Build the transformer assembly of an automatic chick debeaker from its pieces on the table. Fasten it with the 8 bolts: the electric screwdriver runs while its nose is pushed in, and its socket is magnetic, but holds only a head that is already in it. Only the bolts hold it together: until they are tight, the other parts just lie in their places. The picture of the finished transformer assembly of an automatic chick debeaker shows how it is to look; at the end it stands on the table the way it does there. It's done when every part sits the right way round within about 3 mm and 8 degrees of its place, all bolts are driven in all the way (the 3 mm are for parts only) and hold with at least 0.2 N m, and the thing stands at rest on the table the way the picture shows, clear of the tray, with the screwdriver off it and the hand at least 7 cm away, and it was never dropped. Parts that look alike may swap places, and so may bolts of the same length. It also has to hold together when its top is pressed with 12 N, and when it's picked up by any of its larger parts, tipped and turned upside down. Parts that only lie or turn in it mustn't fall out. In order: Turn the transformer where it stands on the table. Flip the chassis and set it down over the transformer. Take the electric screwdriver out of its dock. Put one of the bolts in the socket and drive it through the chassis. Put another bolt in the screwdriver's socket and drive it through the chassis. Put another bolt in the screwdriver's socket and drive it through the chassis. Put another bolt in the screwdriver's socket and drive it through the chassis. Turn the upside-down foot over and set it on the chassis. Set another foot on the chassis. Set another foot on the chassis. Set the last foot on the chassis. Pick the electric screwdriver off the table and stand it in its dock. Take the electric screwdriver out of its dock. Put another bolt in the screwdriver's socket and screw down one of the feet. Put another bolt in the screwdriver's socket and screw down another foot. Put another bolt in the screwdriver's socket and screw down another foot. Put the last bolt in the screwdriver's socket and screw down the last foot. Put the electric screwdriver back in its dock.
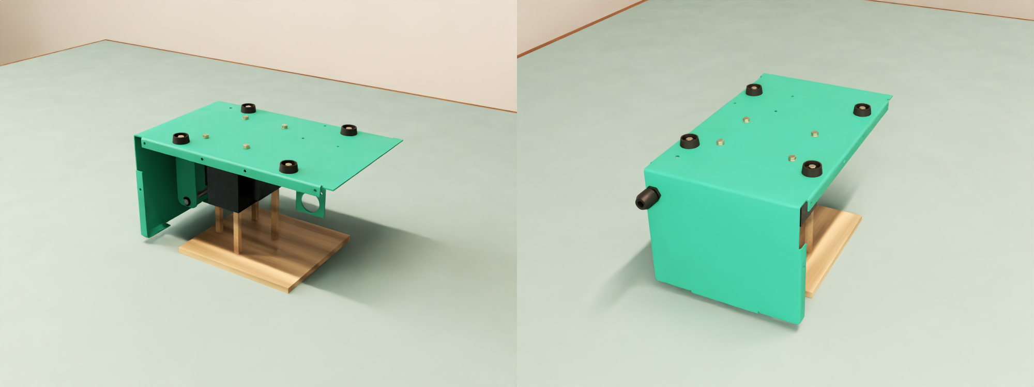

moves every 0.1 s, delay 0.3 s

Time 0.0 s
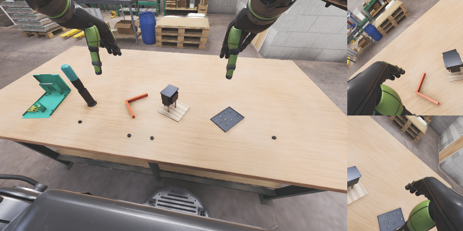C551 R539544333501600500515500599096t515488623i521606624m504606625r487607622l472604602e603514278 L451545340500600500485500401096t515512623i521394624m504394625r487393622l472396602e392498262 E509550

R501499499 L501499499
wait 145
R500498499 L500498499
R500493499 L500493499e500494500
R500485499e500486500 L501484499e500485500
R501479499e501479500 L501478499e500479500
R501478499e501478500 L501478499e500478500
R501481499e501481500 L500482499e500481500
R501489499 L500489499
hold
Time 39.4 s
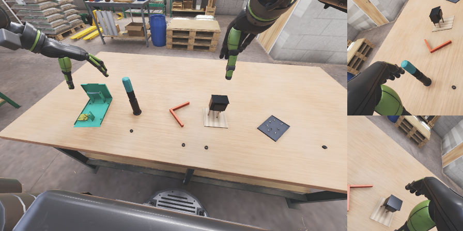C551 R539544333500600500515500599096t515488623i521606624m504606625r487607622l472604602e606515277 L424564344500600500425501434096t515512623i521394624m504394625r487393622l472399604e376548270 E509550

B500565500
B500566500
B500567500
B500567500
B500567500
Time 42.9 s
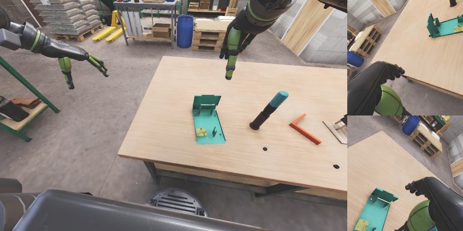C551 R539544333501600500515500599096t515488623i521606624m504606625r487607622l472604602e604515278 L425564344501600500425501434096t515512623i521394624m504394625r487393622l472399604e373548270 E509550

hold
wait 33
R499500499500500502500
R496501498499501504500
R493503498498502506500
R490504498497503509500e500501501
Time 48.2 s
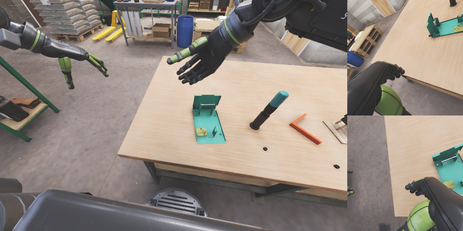C551 R502544328409539484522575562096t515488623i521606624m504606625r487607622l472604602e605522282 L425564344501600500425501434096t515512623i521394624m504394625r487393622l472399604e373548270 E509550

R493482519458524533500
R499484523455524534500e502510503
R504488528453523534500
R510493532451523535500
R515499534450523536500
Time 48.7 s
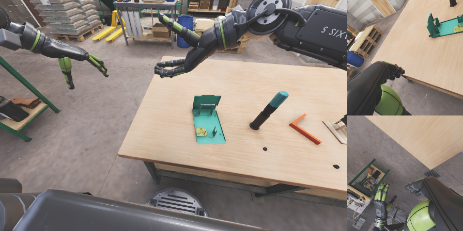C551 R493532337405480523478598496096t515488623i521606624m504606625r487607622l472604602e605528284 L425564344501600500425501434096t515512623i521394624m504394625r487393622l472399604e373548270 E509550

R519505536448523537500
R523512536448523538500
R526522537447523539500
R525537539445525541500
R519555539446527540500e489523513
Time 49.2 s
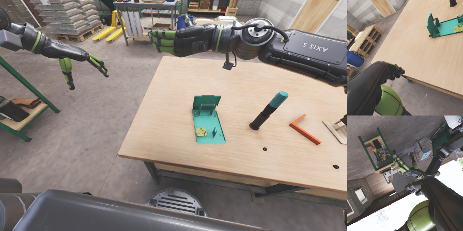C551 R500531358447481583417530453096t515488623i521606624m504606625r487607622l472604602e606535285 L425565344501600500425501434096t515512623i521394624m504394625r487393622l472399604e373548270 E509550

R511574535448528536500
R505587525449528530500
R503593512451529524500
R507592501454533517500e474520516
R516579494459535510500e474509514
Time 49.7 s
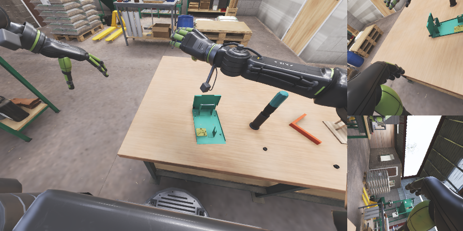C551 R512558379482551584421441518096t515488623i521606624m504606625r487607622l472604602e602545291 L424564344500600500425501434096t515512623i521394624m504394625r487393622l472399604e373548270 E509550

R528556493466537505500e478500511 Le500501500
R537535494473540503500e482494508
R542520492479542501500e486492506 Le501504502
R541508490484541500500e487488506
R539508484485540499500e487492505 Le501505502
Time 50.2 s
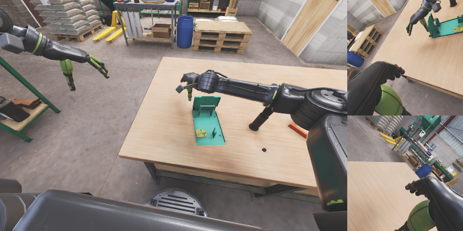C551 R520606379496596528477472593096t515488623i521606624m504606625r487607622l472604602e590554298 L425565344501600501425501434096t515512623i521394624m504394625r487393622l472399604e373549269 E509550

R535499483488538498500
R532499478488537496500e487493504
R527492477490534495500
R524491476491532494500e488491504
R518488478493530494500 Le500498499
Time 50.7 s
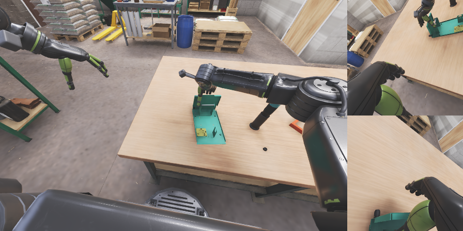C551 R541612371503600495551503586096t515488623i521606624m504606625r487607622l472604602e584549301 L425565343500600500425500434096t515512623i521394624m504394625r487393622l472399604e373548270 E509550

R511485482497528494500e486493504
R502487487502524495500 Le500503501
R495485495507520497500
R490489499508516499500i497497501
R489488502508513500500
